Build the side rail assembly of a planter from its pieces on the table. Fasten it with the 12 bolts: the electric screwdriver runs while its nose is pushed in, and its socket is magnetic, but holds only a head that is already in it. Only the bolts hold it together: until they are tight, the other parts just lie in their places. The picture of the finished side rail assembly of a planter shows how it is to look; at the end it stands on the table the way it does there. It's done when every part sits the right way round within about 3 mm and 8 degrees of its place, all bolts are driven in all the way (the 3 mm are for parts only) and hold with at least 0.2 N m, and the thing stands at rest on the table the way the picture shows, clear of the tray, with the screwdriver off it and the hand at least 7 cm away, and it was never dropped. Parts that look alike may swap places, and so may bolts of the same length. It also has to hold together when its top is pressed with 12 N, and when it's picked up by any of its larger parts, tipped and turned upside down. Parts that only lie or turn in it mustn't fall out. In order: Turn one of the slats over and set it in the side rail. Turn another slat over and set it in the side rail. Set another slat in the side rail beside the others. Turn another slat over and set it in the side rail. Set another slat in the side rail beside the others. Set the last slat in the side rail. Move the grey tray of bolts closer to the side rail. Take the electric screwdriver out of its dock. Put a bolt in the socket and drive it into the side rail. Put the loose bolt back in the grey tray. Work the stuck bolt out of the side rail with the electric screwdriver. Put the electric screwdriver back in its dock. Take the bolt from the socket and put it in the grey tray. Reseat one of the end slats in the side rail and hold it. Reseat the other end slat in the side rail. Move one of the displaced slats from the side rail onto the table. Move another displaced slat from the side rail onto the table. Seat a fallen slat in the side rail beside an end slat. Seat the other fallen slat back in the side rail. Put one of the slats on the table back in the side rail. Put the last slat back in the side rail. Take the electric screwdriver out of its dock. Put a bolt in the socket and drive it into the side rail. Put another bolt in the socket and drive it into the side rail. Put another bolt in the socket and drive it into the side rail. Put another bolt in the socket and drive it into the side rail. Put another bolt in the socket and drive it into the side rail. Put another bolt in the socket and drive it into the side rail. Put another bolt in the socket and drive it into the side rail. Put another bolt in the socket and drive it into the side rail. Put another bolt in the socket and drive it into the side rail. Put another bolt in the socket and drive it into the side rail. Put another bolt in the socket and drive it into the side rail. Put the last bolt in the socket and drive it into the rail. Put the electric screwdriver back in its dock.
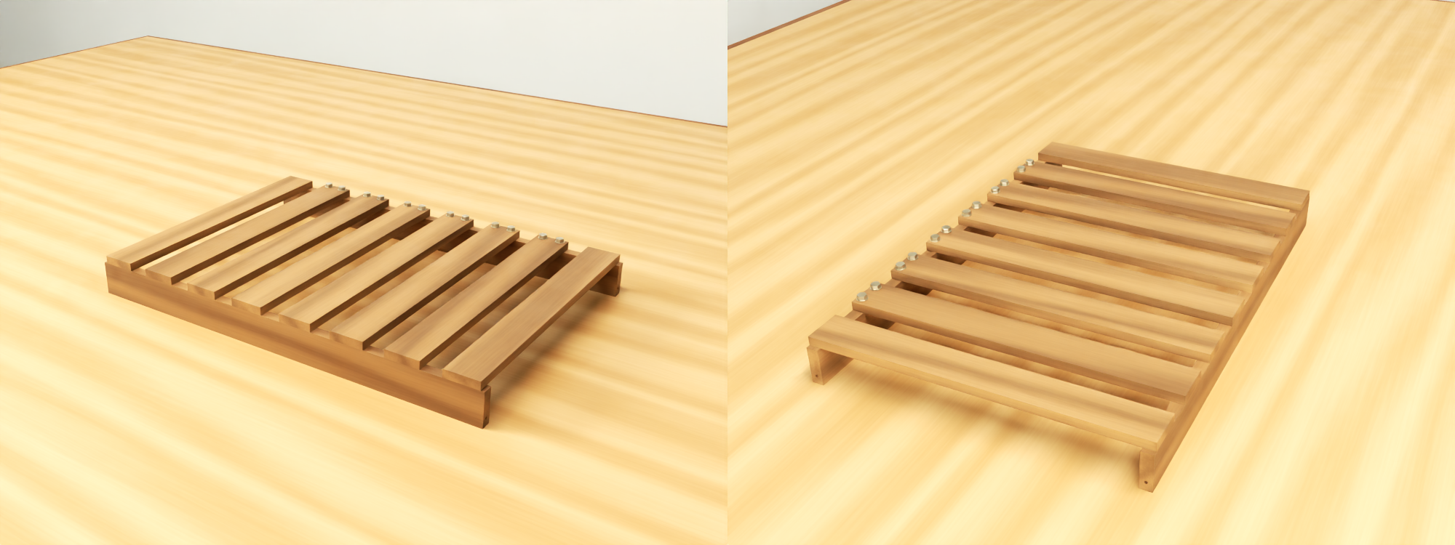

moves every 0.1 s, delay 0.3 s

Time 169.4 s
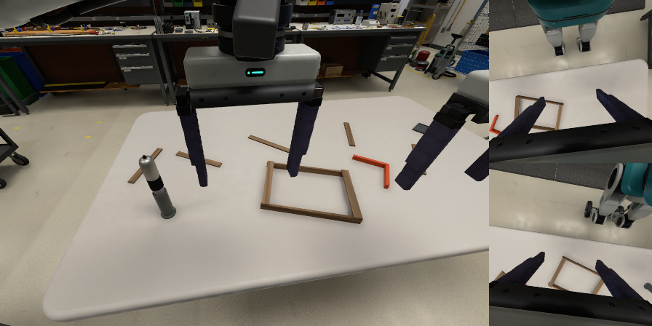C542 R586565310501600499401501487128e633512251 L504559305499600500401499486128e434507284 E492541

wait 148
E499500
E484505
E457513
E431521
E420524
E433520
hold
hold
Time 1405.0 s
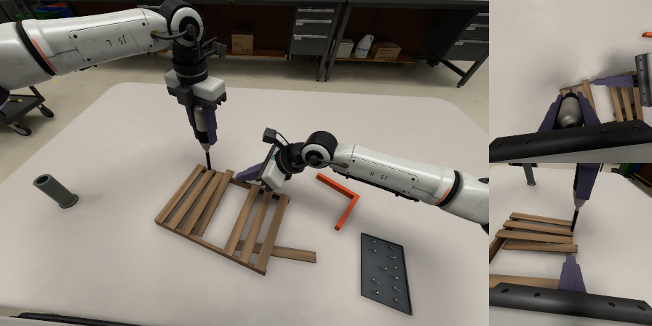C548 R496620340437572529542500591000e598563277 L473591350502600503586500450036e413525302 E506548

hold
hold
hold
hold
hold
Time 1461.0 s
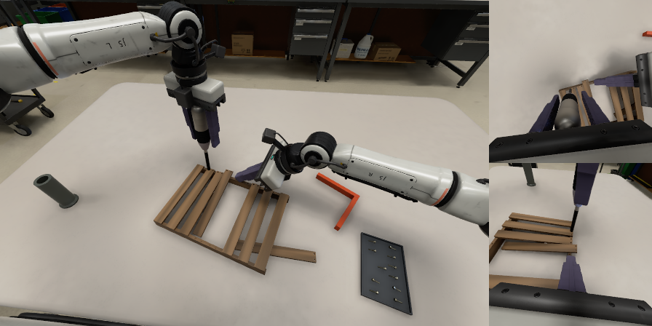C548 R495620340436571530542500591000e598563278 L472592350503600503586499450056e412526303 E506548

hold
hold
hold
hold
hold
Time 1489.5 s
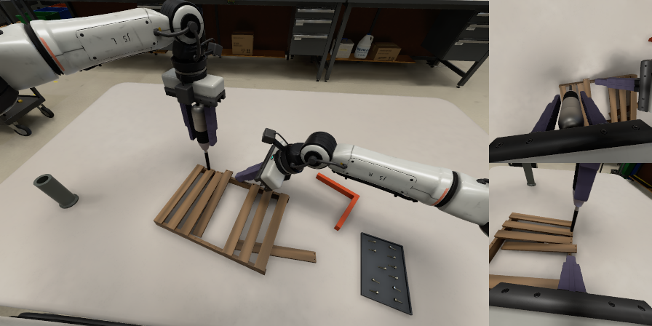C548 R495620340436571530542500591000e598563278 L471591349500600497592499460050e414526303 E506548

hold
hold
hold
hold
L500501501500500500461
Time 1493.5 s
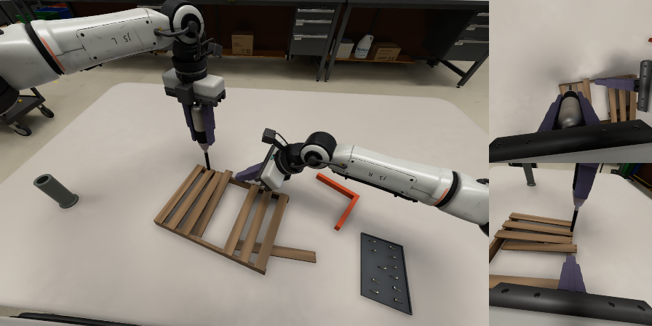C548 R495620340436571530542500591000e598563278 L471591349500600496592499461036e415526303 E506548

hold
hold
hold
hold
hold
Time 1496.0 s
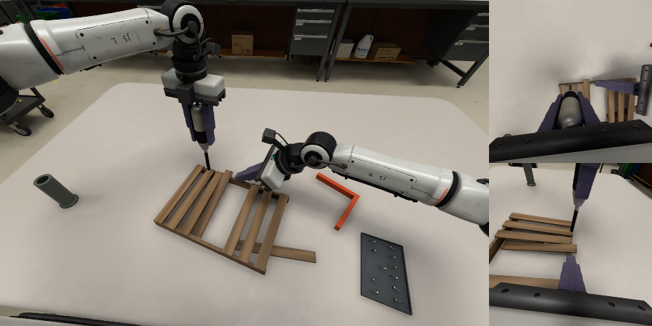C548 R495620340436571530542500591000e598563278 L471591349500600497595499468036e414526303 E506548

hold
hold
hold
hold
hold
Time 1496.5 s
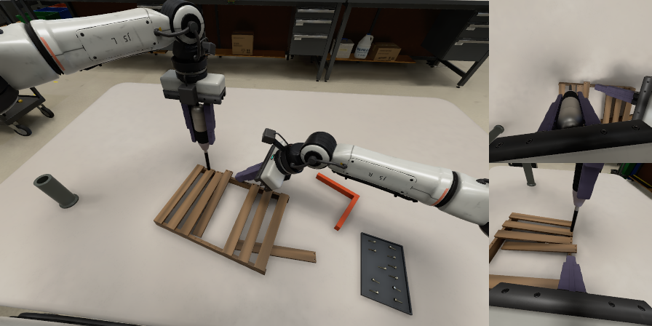C548 R495620340436571530542500591000e598563278 L471591349500600497598499480036e415526303 E506548

hold
hold
hold
hold
hold
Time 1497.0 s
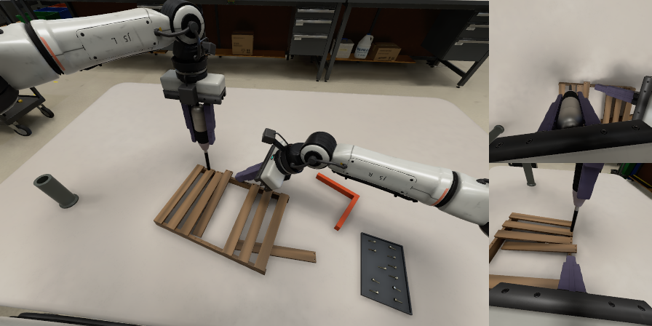C548 R495620340436571530542500591000e598563278 L471591349500600497598499480036e415526303 E506548

hold
hold
hold
hold
hold
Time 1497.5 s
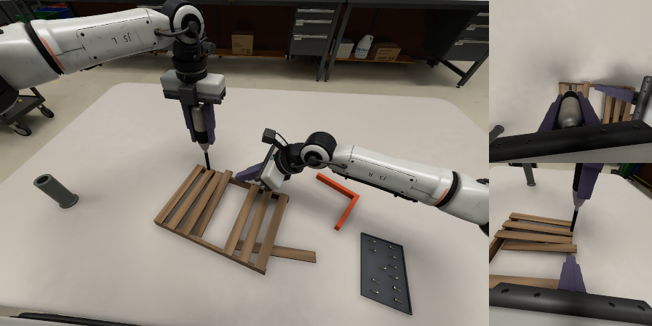C548 R495620340436571530542500591000e598563278 L471591349500600497598499480036e415526303 E506548

hold
hold
hold
hold
hold
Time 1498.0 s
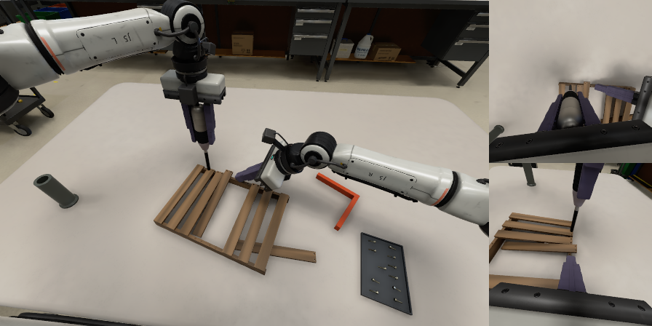C548 R495620340436571530542500591000e598563278 L471591349500600497598499480036e415526303 E506548

L499503501
L499505501
L499507501
L499508501
L500508501
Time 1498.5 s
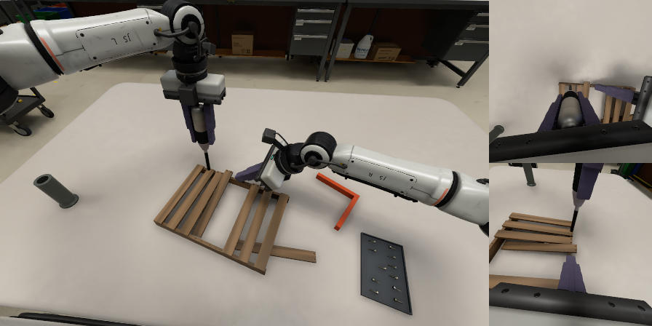C548 R495620340436571530542500591000e598563278 L471591349500600497598499480036e414526303 E506548

L499508501
L499509501500500500500
hold
hold
hold
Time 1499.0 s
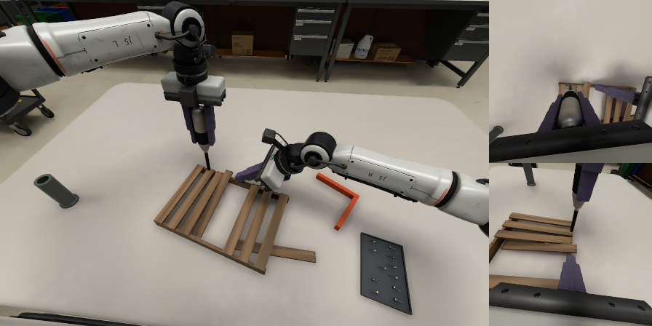C548 R495620340436571530542500591000e597563278 L471592349500600497598499480036e415526304 E506548

hold
hold
hold
hold
hold
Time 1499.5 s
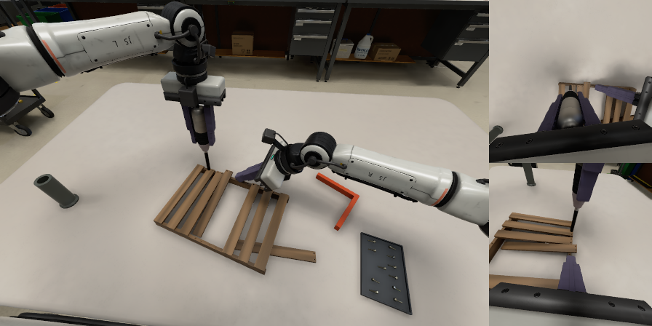C548 R495620340436571530542500591000e597563278 L471592349500600497598499481036e414526304 E506548

hold
hold
hold
hold
hold
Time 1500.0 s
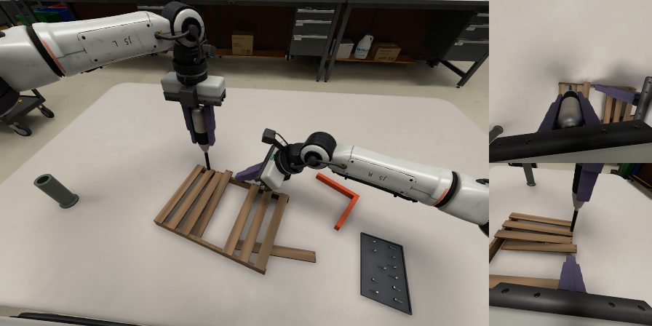C548 R495620340436571530542500591000e597563278 L471592349500600497598499481036e414526304 E506548

hold
hold
hold
L499509501499499500500
L499509501500496500500
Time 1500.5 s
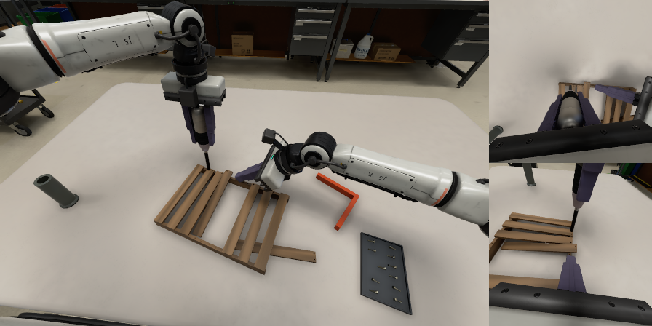C548 R495620340436571530542500591000e597563278 L471592349500600497598499481036e414526304 E506548

L499508501500492500500
L499508501500491500500
L499508501500491500500
L499508501500490501500
L499508502499491500500
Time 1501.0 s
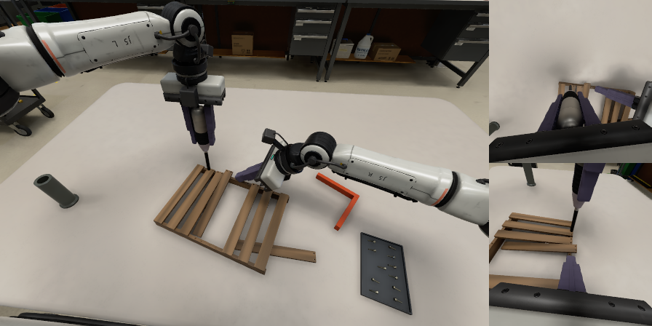C548 R495620340436571530542500591000e597563278 L471592349500600497599499488036e414526304 E506548

L499508501500495500500
L499508501500498500500
hold
hold
hold
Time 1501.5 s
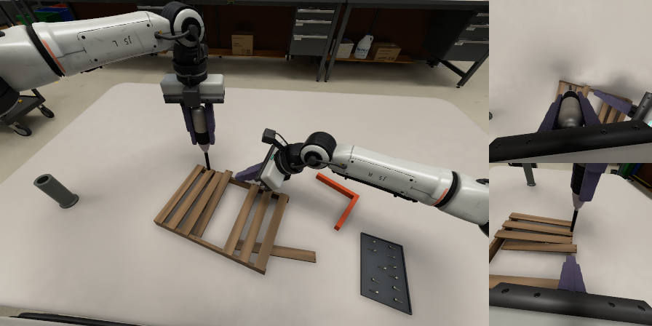C548 R495620340436571530542500591000e597563278 L471592349500600497600500501036e414526304 E506548

hold
hold
hold
hold
hold
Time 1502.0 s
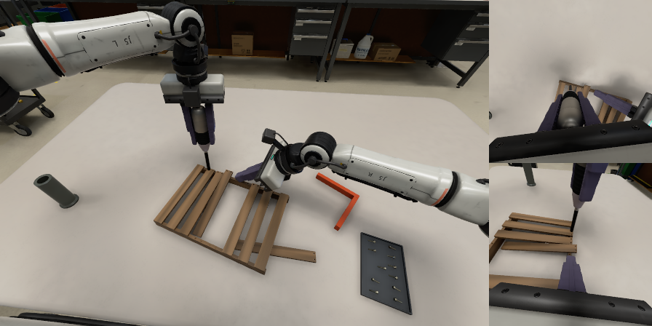C548 R495620340436571530542500591000e597563278 L471592349500600497600500502036e414526304 E506548

hold
hold
hold
hold
hold
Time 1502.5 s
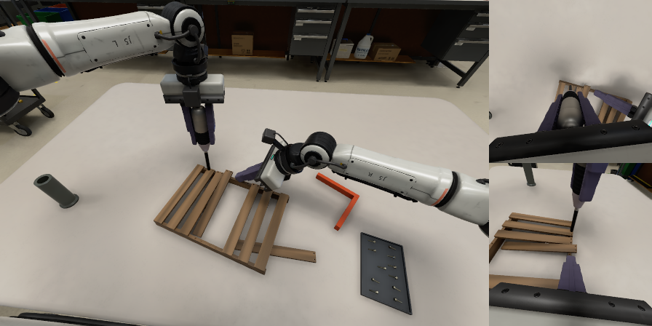C548 R495620340436571530542500591000e597563278 L471592349500600497600500502036e414526304 E506548

hold
L499508501500487501500
L499508501500466501500e500498500
L499508501500453501500
L499508501500449502500
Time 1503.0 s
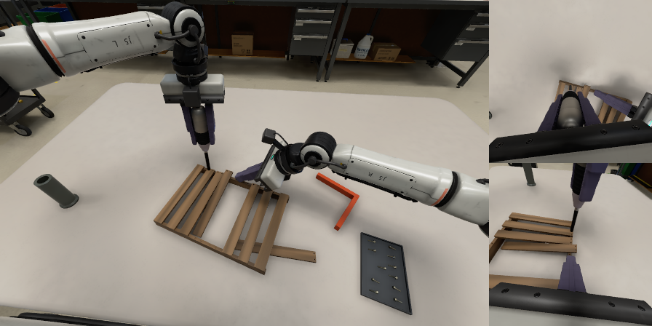C548 R495620340436571530542500591000e597563278 L471592349500600497600500504036e414526304 E506548

L499508501500449502500
L499508501500449502500
L499508501500462501500
L499508501500483501500
hold
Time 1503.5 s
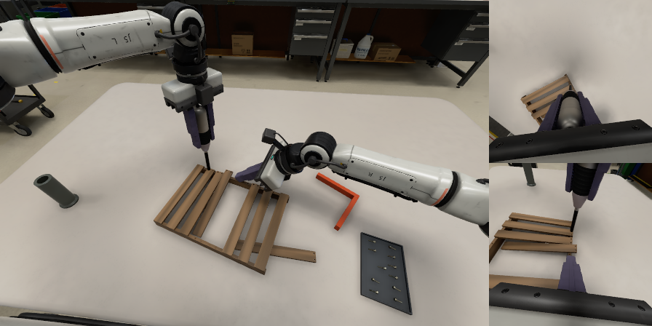C548 R495620340436571530542500591000e597563278 L472592350500600498561502579036e415524303 E506548

hold
hold
hold
hold
hold
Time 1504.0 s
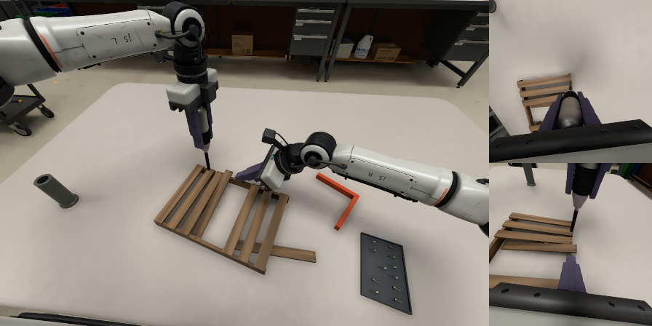C548 R495620340436571530542500591000e597563278 L472592350499600498540502592036e415524303 E506548

hold
hold
hold
hold
hold
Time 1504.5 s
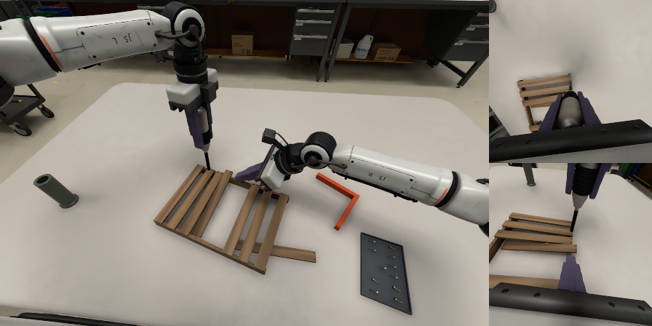C548 R495620340436571530542500591000e597563278 L472592350499600498540502592036e415524303 E506548

hold
hold
hold
hold
L499506501
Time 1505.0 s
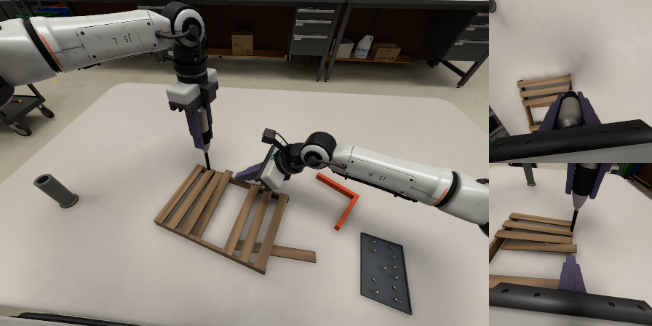C548 R495620340436571530542500591000e597563278 L472592350499600498540502592036e415524303 E506548

L499503501
L499501501
L499499501
hold
L499501501
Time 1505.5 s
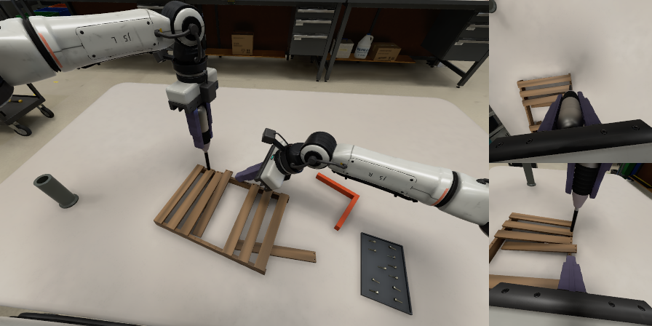C548 R495620340436571530542500591000e598563278 L472592350499600498540502592036e415524303 E506548

hold
hold
hold
hold
hold
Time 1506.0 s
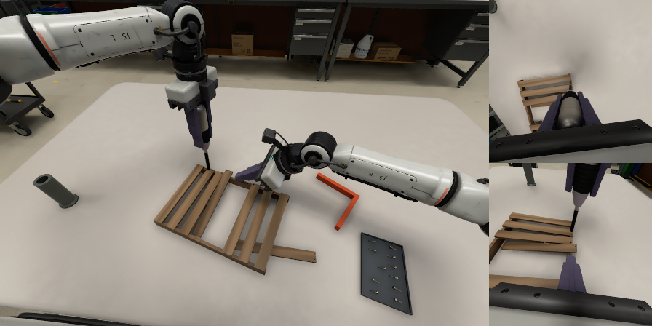C548 R495620340436571529542500591000e598563278 L472591350500600498540502592036e415523303 E506548

hold
hold
hold
hold
hold
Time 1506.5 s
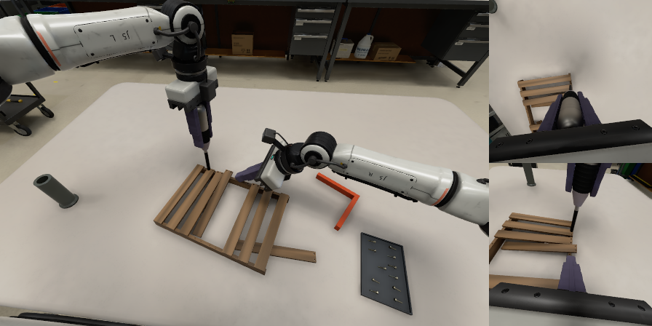C548 R495620340436571529542500591000e598563278 L472591350500600498540502592036e415523303 E506548

hold
hold
hold
hold
hold
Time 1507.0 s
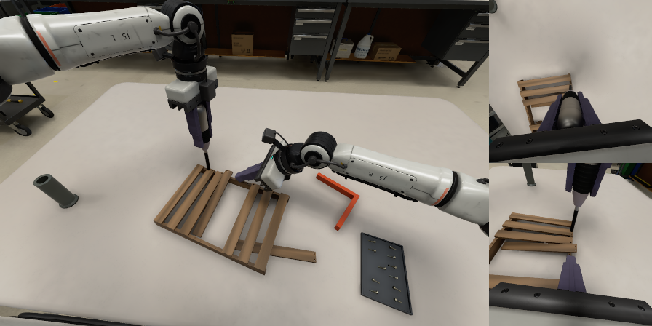C548 R495620340436571529542500591000e598563278 L472591350500600498540502592036e415523303 E506548

hold
hold
hold
hold
hold
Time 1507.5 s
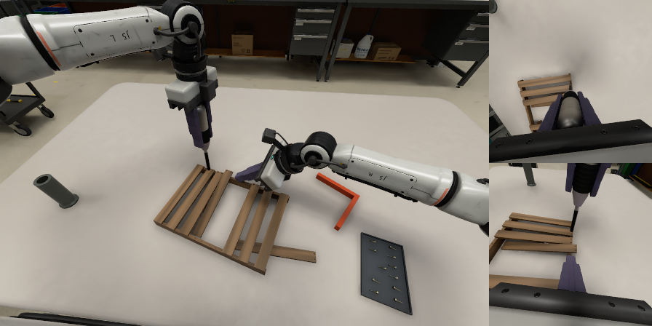C548 R495620340436571529542500591000e598563278 L472591350500600498540502592036e415523303 E506548

hold
L499501501
hold
hold
hold
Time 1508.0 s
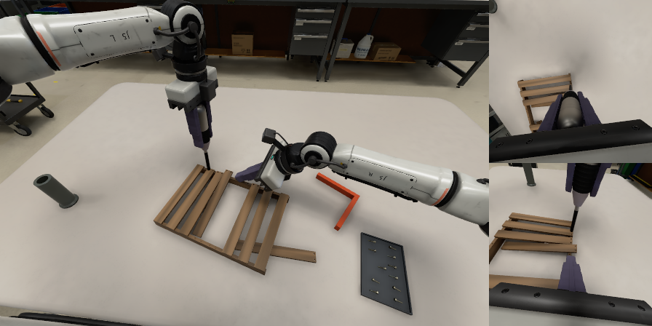C548 R495620340436571529542500591000e598563278 L472591350500600498540502592036e415523303 E506548

hold
hold
hold
hold
hold
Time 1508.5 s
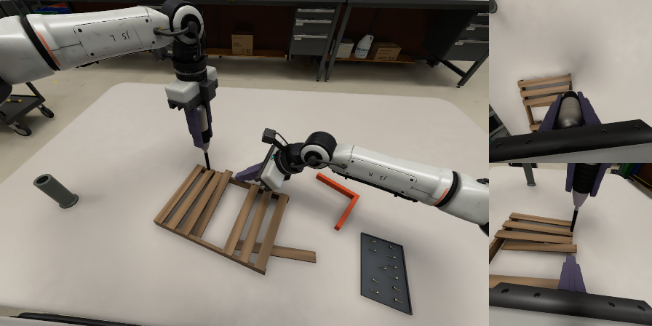C548 R495620340436571529542500591000e598563278 L472591350500600498540502592036e415523303 E506548

hold
hold
hold
hold
hold
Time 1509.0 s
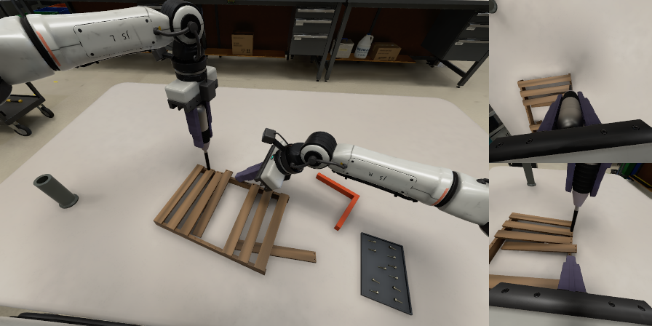C548 R495620340436571529542500591000e598563278 L472591350500600498540502592036e415523303 E506548

hold
hold
hold
hold
hold
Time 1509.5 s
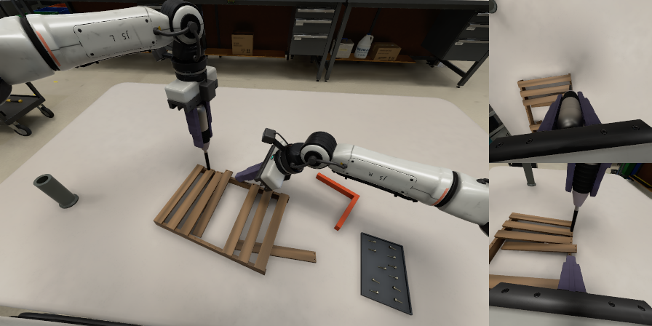C548 R495620340436571529542500591000e598563278 L472591350500600498540502592036e415523303 E506548

hold
hold
hold
hold
hold
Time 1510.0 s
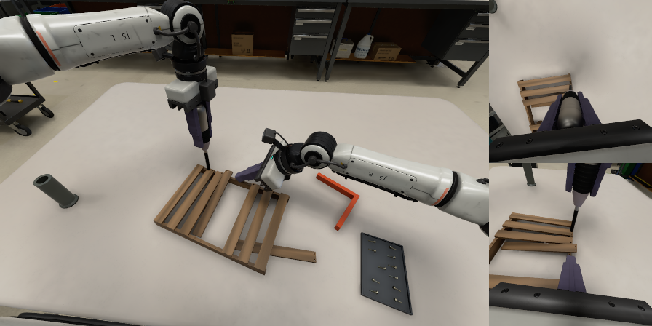C548 R495620340436571529542500591000e598563278 L472591350500600498540502592036e415523303 E506548

hold
hold
hold
hold
hold
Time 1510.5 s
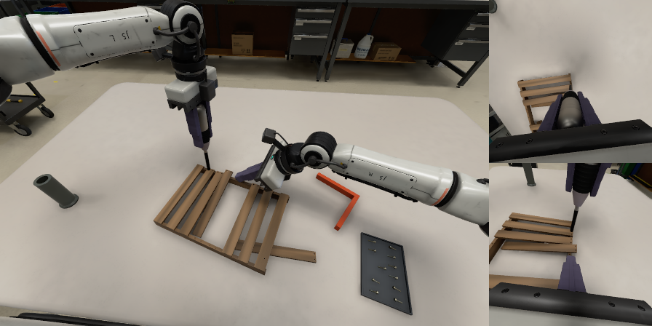C548 R495620340436571529542500591000e598563278 L471591350500600498540502592036e415523303 E506548

hold
hold
hold
hold
hold
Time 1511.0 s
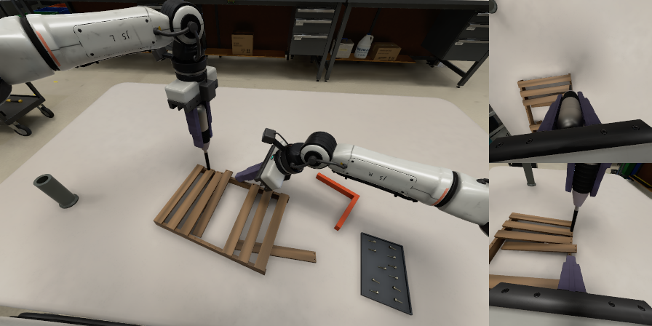C548 R495620340436571529542500591000e598563278 L472591350500600498540502592036e415523303 E506548

hold
hold
hold
hold
hold
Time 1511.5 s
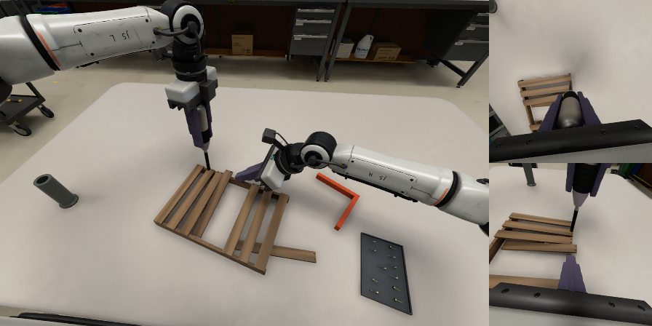C548 R495620340436571529542500591000e598563278 L472591350500600498540502592036e415523303 E506548

hold
hold
hold
hold
hold
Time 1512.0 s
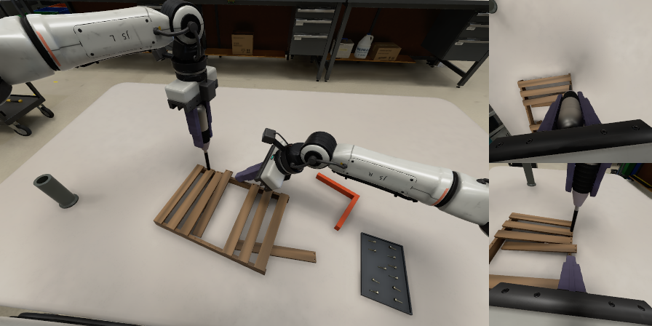C548 R495620340436571529542500591000e598563278 L472591350500600498540502592036e415523303 E506548

hold
hold
hold
hold
hold
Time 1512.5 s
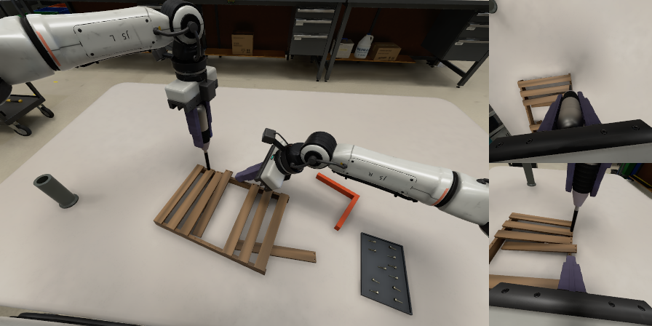C548 R495620340436571529542500591000e598563278 L472591350500600498540502592036e415523303 E506548

hold
hold
hold
hold
hold
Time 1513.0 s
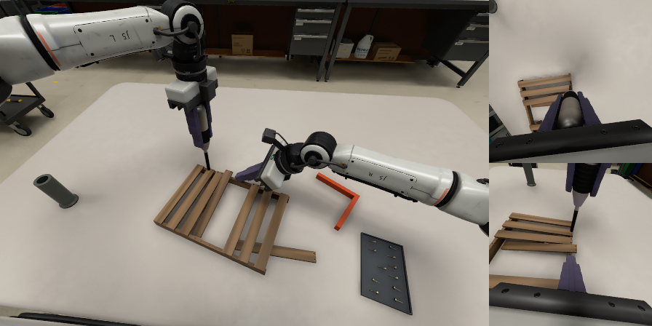C548 R495620340436571529542500591000e598563278 L472591350500600498540502592036e415523303 E506548

hold
hold
hold
hold
hold
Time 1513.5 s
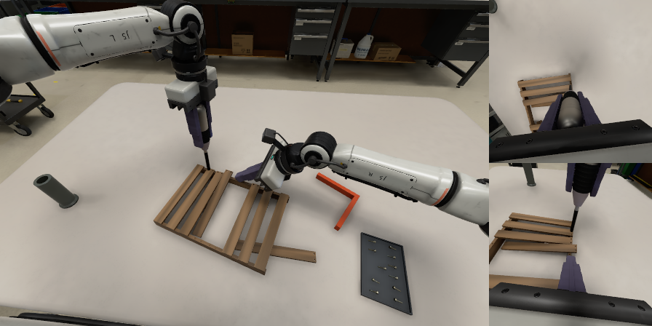C548 R495620340436571529542500591000e598563278 L472591350500600498540502592036e415523303 E506548

hold
hold
hold
hold
hold
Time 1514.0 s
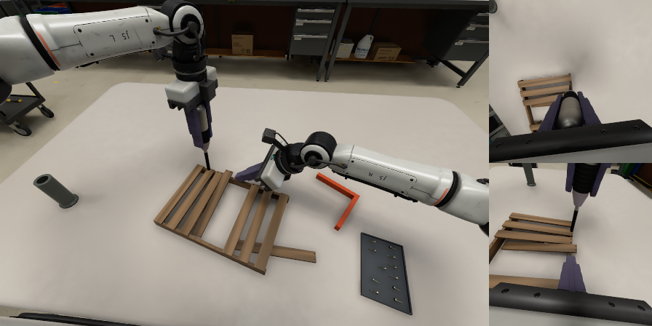C548 R495620340436571529542500591000e598563278 L471591350500600498540502592036e415523303 E506548

hold
hold
hold
hold
hold
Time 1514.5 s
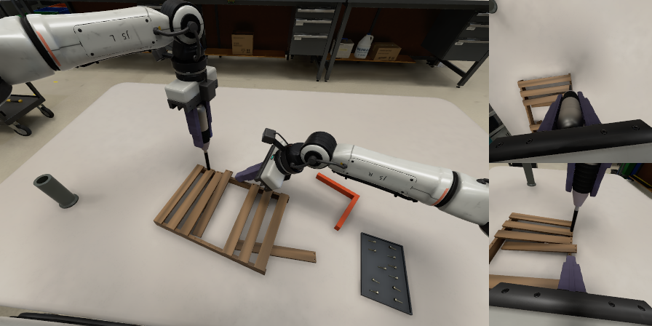C548 R495620340436571529542500591000e598563278 L471591350500600498540502592036e415523303 E506548

hold
hold
hold
hold
hold
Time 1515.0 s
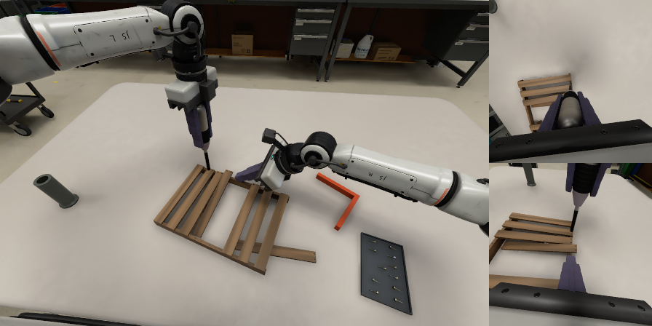C548 R495620340436571529542500591000e598563278 L472591350500600498540502592036e415523303 E506548

hold
hold
hold
hold
hold
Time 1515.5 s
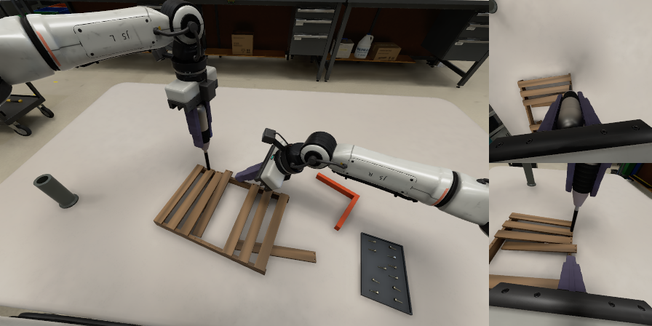C548 R495620340436571529542500591000e598563278 L471591350500600498540502592036e415523303 E506548

hold
hold
hold
hold
hold
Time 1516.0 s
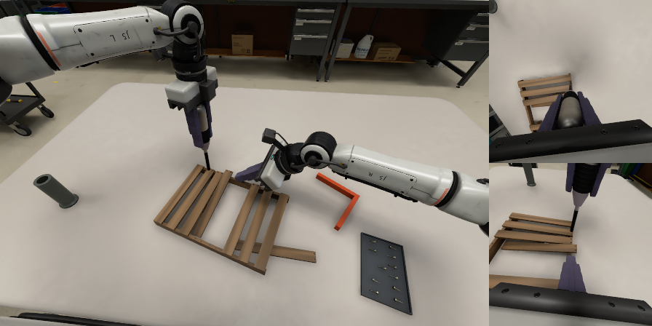C548 R495620340436571529542500591000e598563278 L471591350500600498540502592036e415523303 E506548

hold
hold
hold
hold
hold
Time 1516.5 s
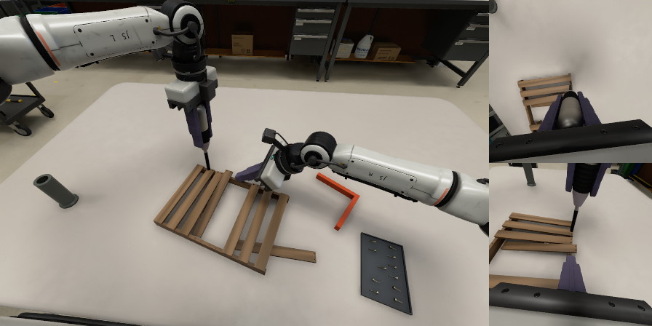C548 R495620340436571529542500591000e598563278 L471591350500600498540502592036e415523303 E506548

hold
hold
hold
hold
hold
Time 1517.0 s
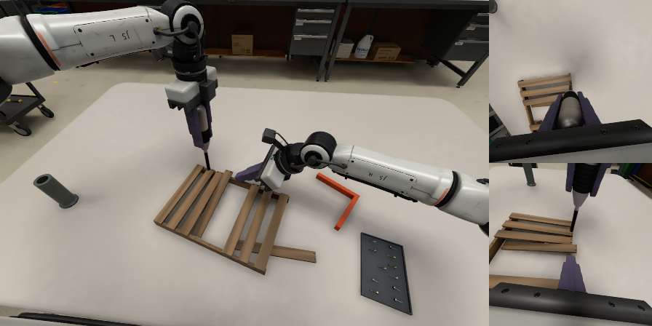C548 R495620340436571529542500591000e598563278 L471591350500600498540502592036e415523303 E506548

hold
hold
R504515497
R503512497
R503510497
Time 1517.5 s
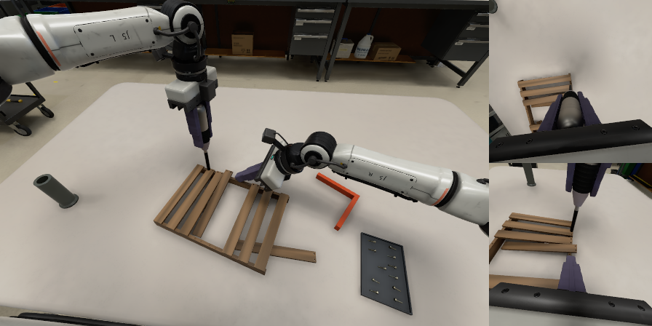C548 R495620340436571529542500591000e598563278 L472591350499600498540502592036e415523303 E506548

R503507497
R503504497
R502501498
R502498498
R501494499
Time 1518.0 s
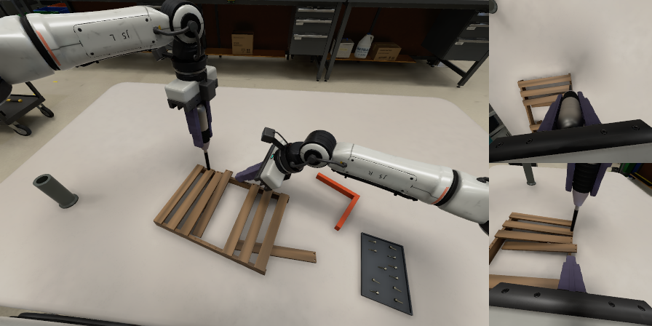C548 R495620340437572529542501591000e597563278 L472591350500600498540502592036e415523303 E506548

R497489501500500500500
R493487502500500501500
R484489503501500503500 L499501501500500500500
R476493504502499505500
R467496506503499506500
